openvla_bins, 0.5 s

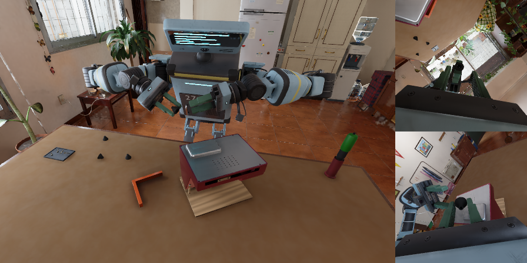R -79 -77 652, 78 58 -24, -62 77 -18, 28. L -12 -83 642, -95 32 0, -10 -30 -95, 46. Base. Camera 649, 3 -83 -55

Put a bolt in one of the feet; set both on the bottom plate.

142 135 122 128 128 127 1 128 128 128 128 128 128 107 128 128 128
